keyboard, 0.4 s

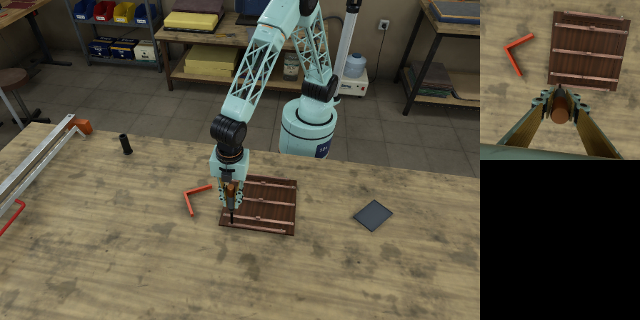R -36 950 747, 0 100 0, 98 0 -19, 30. Base. Camera 1120, 0 70 71, 100 0 0

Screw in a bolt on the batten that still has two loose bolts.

> r3 x30
